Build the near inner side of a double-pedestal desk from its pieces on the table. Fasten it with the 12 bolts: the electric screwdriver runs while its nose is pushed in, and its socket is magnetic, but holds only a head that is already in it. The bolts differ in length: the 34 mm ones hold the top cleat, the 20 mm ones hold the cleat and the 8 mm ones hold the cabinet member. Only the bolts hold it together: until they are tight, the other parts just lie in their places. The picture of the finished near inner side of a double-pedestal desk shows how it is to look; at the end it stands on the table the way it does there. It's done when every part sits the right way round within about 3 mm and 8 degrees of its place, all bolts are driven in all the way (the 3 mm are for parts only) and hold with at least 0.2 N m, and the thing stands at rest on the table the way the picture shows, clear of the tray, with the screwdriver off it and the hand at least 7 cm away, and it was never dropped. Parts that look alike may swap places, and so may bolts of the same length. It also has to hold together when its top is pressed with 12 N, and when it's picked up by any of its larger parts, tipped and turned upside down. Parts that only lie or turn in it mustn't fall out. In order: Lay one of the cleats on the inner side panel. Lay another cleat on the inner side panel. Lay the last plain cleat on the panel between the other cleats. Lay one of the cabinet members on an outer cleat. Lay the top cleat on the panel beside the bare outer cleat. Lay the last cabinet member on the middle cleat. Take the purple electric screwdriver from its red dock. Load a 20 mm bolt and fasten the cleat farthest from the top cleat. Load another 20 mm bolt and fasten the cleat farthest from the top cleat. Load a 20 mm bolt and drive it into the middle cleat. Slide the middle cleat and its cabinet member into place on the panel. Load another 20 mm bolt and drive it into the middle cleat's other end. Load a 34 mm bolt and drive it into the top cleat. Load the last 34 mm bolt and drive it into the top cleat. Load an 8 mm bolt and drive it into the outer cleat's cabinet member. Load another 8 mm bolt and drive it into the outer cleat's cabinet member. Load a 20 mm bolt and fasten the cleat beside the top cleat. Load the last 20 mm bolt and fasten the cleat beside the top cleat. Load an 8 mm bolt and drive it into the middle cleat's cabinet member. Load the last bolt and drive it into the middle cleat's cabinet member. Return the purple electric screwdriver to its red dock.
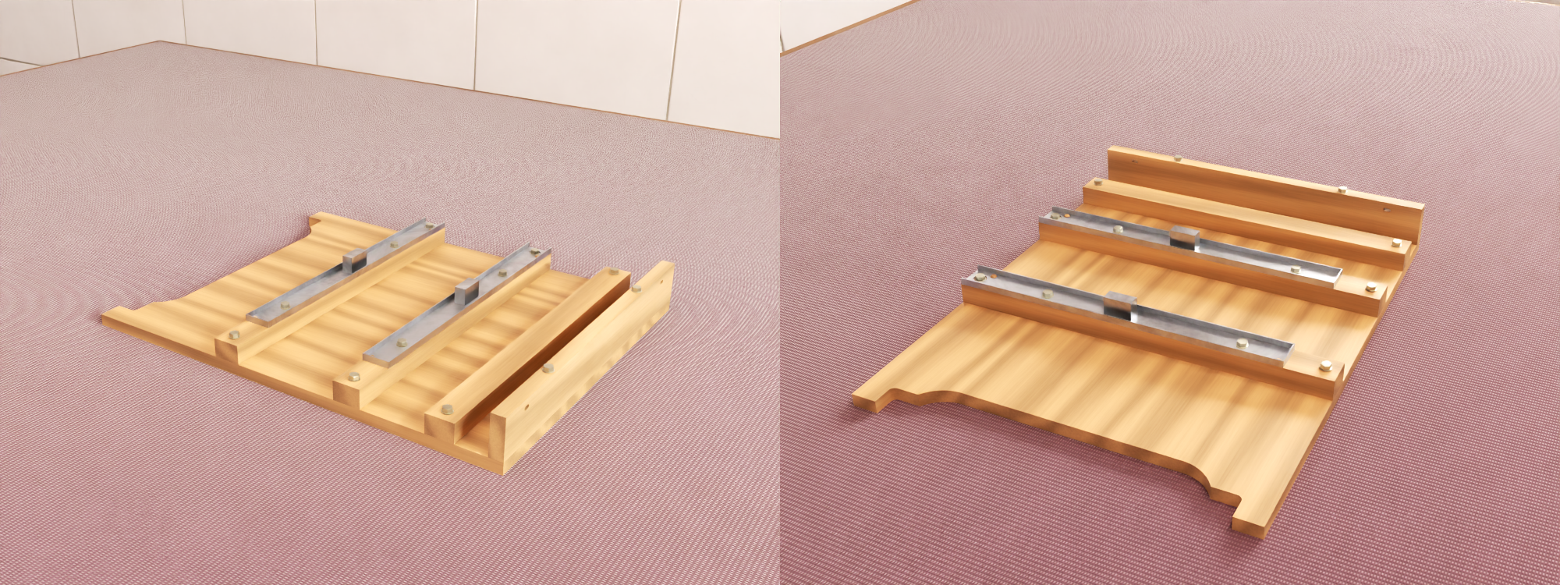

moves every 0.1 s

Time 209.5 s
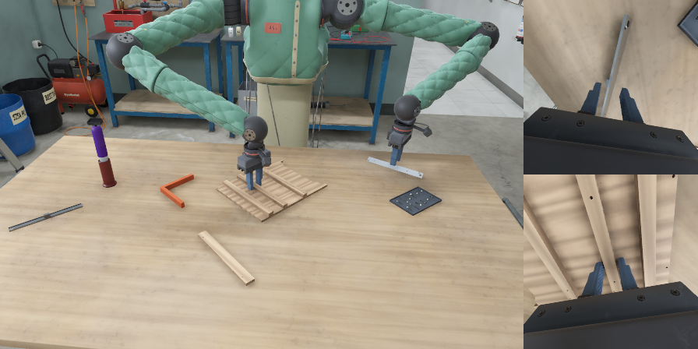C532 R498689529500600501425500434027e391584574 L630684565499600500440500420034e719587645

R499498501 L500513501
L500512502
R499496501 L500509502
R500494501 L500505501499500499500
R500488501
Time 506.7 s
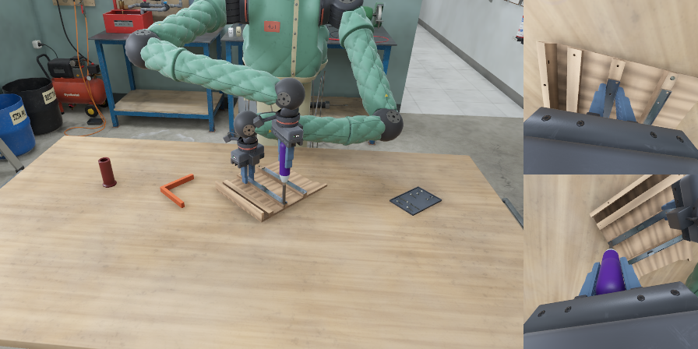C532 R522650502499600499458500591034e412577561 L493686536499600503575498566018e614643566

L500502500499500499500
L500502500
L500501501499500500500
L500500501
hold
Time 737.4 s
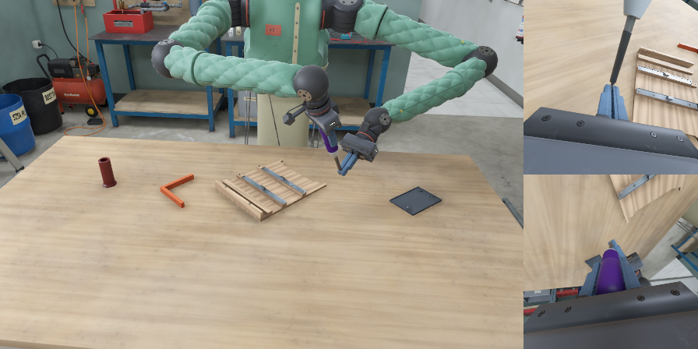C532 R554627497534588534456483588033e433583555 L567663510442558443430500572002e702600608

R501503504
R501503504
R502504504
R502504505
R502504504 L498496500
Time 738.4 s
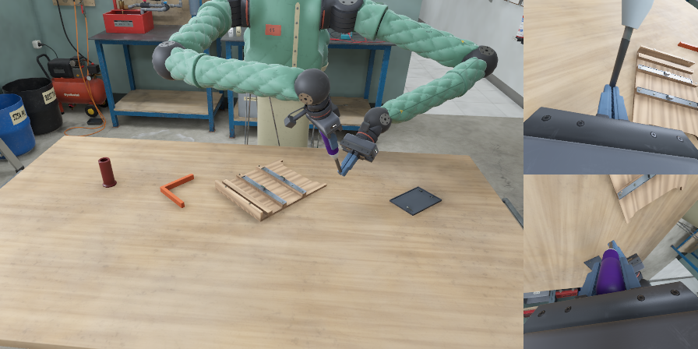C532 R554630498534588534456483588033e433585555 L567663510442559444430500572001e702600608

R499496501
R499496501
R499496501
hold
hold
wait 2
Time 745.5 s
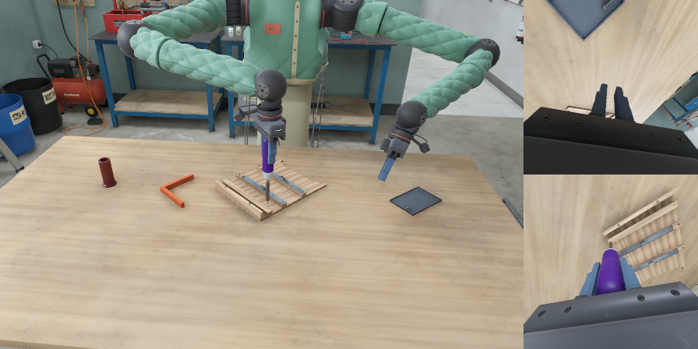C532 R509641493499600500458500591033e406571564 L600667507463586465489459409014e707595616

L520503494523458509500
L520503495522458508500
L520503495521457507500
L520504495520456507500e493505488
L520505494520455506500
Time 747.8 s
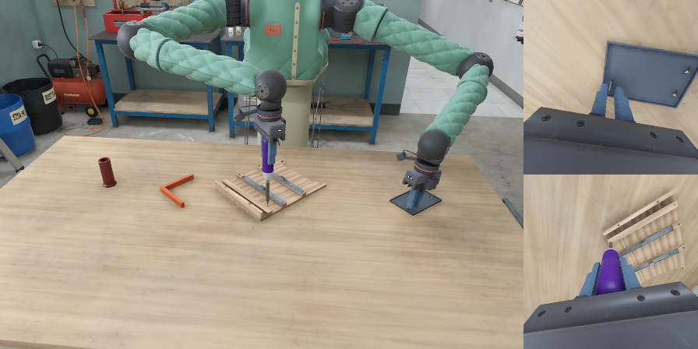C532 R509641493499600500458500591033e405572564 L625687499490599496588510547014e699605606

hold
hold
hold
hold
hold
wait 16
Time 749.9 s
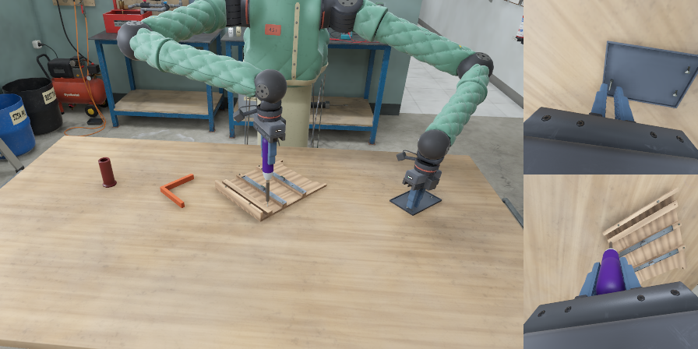C532 R509641493499600500458500591033e405572564 L625687499490599496588510547014e699605606

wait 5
R500499501
R500500501
R500502501
R500503501
R500503502
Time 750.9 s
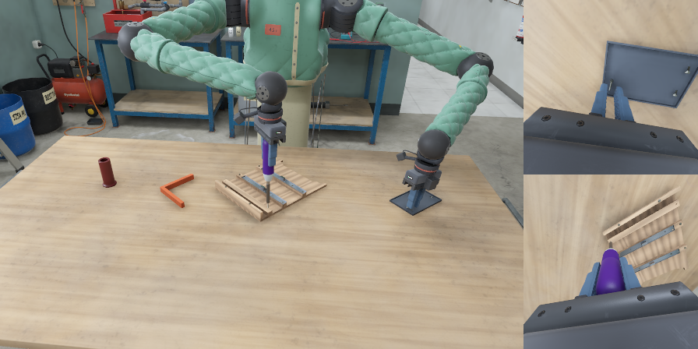C532 R510643492499600500458500591033e406573564 L625687499490599496588510547014e699605606

R500502502
hold
hold
hold
hold
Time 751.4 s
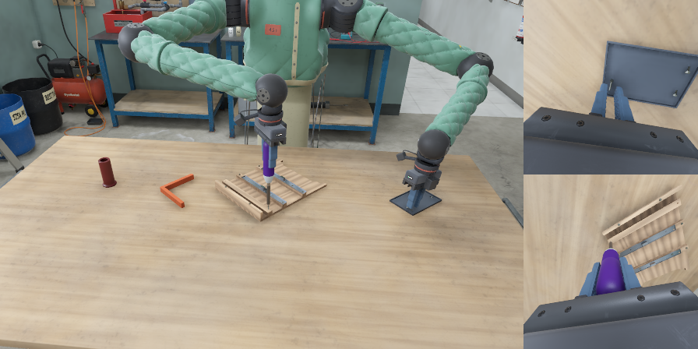C532 R510644493499600500458500591033e406573564 L625687499490599496588510547014e699605606

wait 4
R499498501
R499500501
R499502501
hold
R499499501
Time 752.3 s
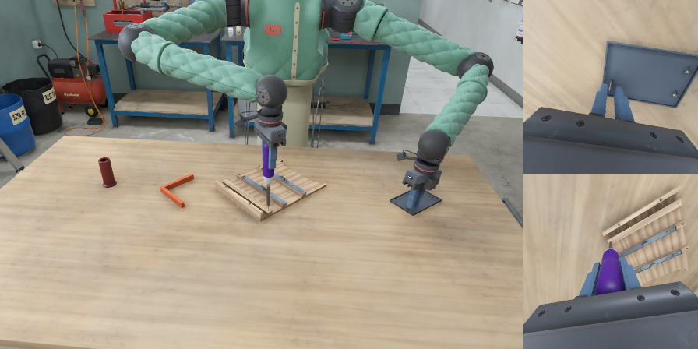C532 R510645493499600500458500591033e406574564 L625687499490599496588510547014e699605606

hold
hold
hold
hold
hold
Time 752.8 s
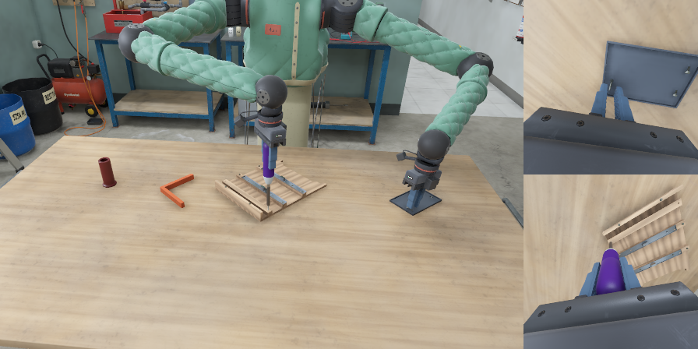C532 R510645492499600500458500591033e406574564 L625687499490599496588510547014e699605605

R499498501
R499497501
R499496501
R499495501
R499494501
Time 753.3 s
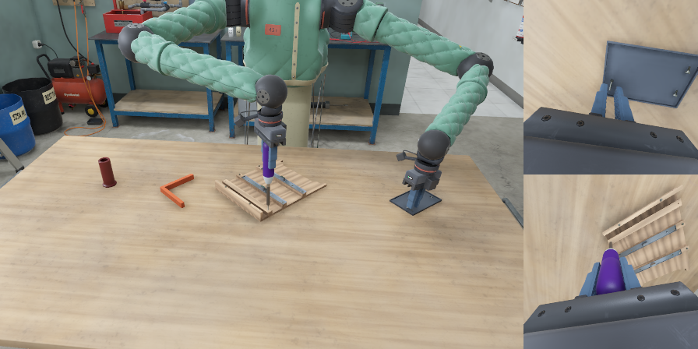C532 R510645492499600500458500591033e406574564 L625687499490599496588510547014e699605606

hold
hold
hold
hold
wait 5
R500498501
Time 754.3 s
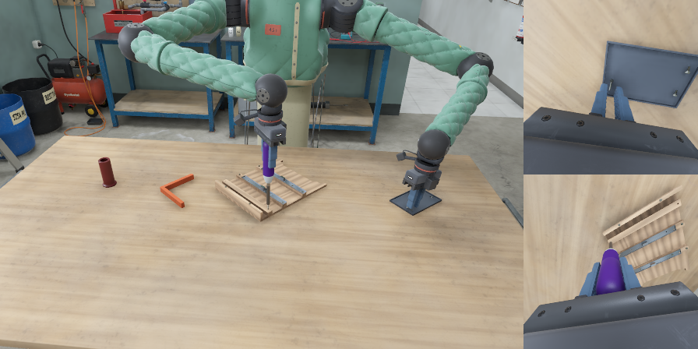C532 R510644492499600500458500591033e406573564 L625687499490599496588510547014e699605606

R500501501
R500502502
hold
hold
hold
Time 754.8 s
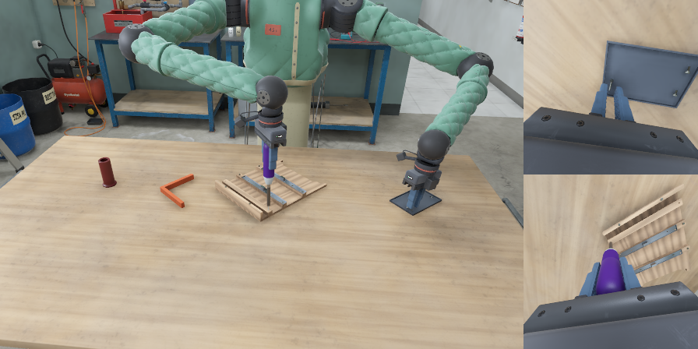C532 R510646492499600500458500591033e406574564 L625687499490599496588510547014e699605606

hold
hold
hold
hold
R499499501
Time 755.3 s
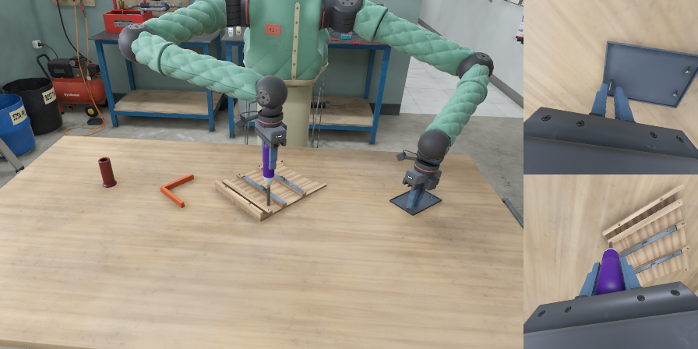C532 R510645492499600500458500591033e406574564 L625687499490599496588510547014e699605606

R499502501
R499504501
R499504501
R499504501
R499504502
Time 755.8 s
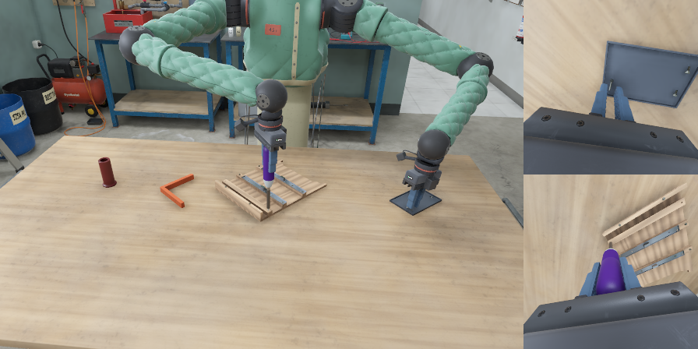C532 R510648492499600500458500591033e406575564 L625687499490599496588510547014e699605606

R500505502
R499506502
R499504501
R499503501
hold
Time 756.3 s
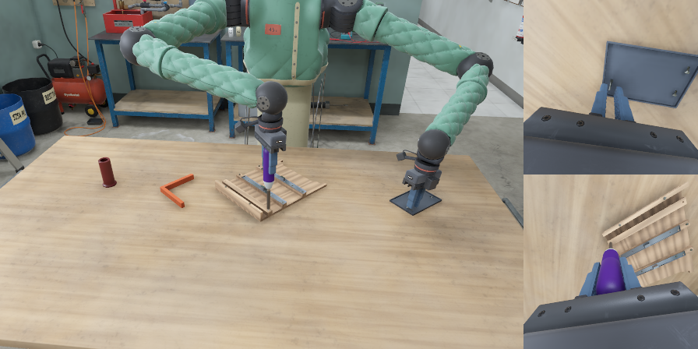C532 R510649492499600500458499591033e407576564 L625687499490599496588510547014e699605605

hold
hold
hold
hold
R499503502e505516499
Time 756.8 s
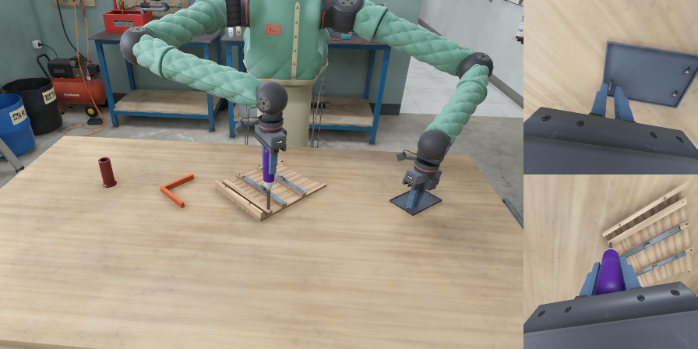C532 R510649492499600500458499591033e407576564 L625687499490599496588510547014e699605605

R499504502
hold
hold
hold
hold
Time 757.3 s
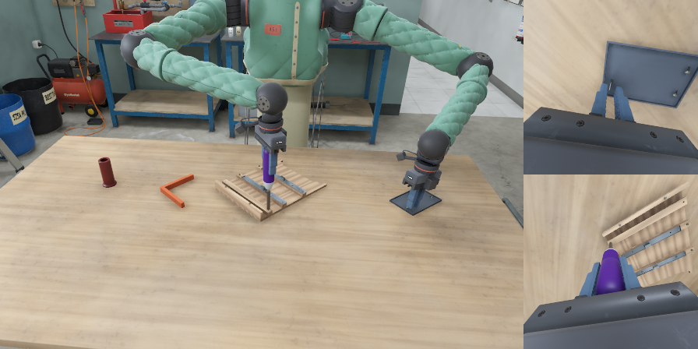C532 R510650492499600500458499591033e407579564 L625687499490599496588510547014e699605605

R499504502
hold
hold
hold
hold
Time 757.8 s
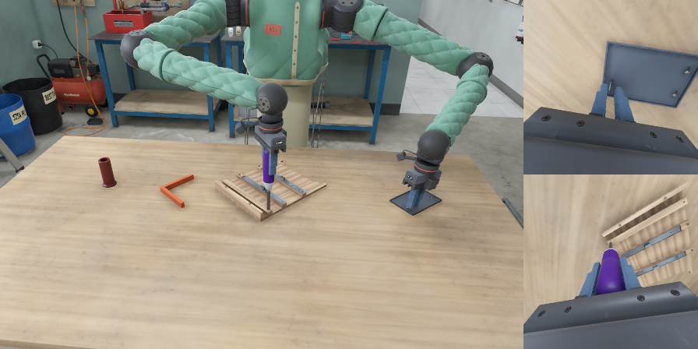C532 R510650492499600500458500591033e407579564 L625687499490599496588510547014e699605605

R499504501
hold
hold
hold
hold
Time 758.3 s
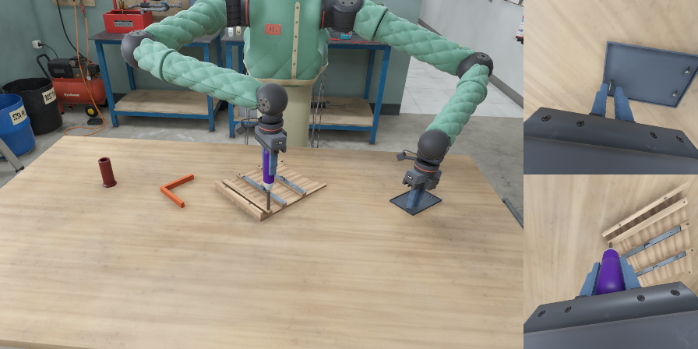C532 R510650492499600500458499591033e407579564 L625687499490599496588510547014e699605605

R499504502
hold
hold
hold
hold
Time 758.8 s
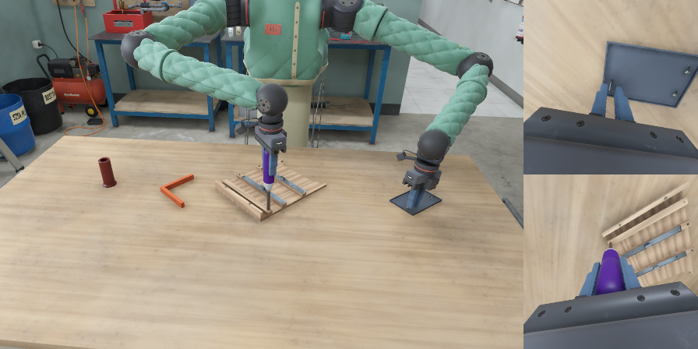C532 R510650492499600500458499591033e407579564 L625687499490599496588510547014e699605605

R499504502
L499499501500499500500
L499501501
L499503501500499499500
L499504501500499499500
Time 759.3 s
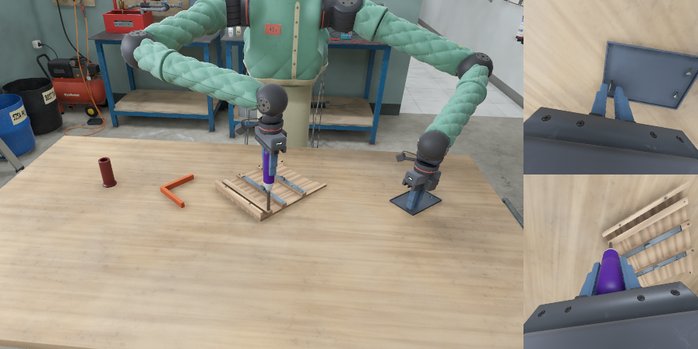C532 R510651492499600500458499591033e407579564 L625688499491600496587510548014e699606605

R499504502 L499504501
L499503501
R499504502 L499502501
hold
L500500501
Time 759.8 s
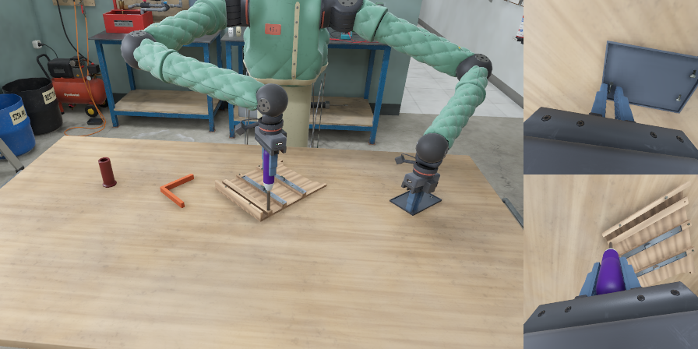C532 R510651492499600500458499591033e407579564 L625690499491600496587510549014e698606605

L500500501500500500494
R499504501
hold
R499504502
R499504502
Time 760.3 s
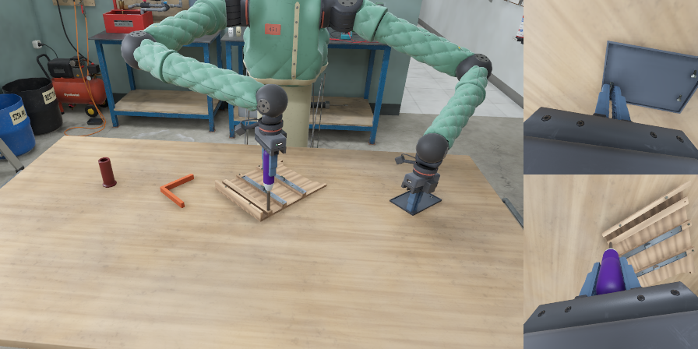C532 R510651492499600500458499591033e407580564 L625690499491599496587510549007e698606605

hold
L501500502501499498500
L501500502502499496500
R499504502 L501500501503500494500
R498505502 L500499501504500493497e489502484
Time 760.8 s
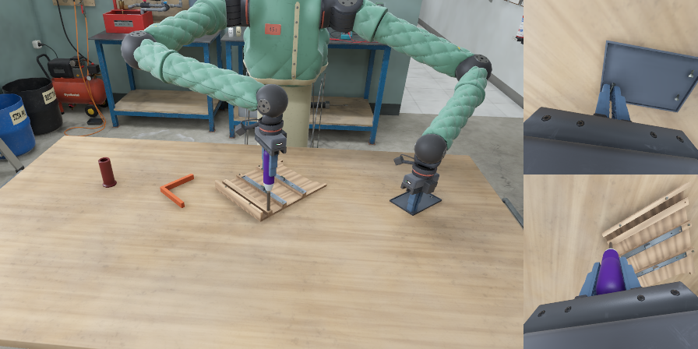C532 R510651492499600500458499591033e407580564 L625690499494600498587506549006e697607603

R498504501 L500499501503500494500
hold
L499499501500500499506
L499499501500500500500
R499504502
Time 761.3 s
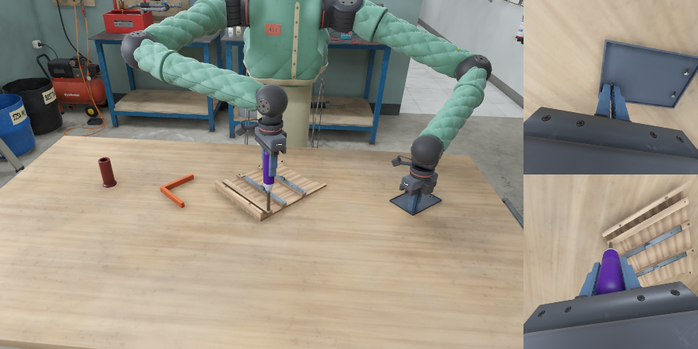C532 R510651492499600500458499591033e407580564 L626690499501600501587499549006e696606601

L499499501500500500494
hold
L499498501
hold
hold
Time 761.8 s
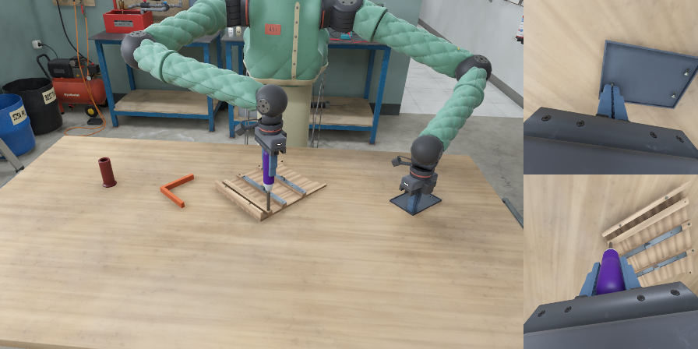C532 R510651492499600500458499591033e407580564 L626690499501600501587499549002e696606601

hold
hold
hold
hold
hold
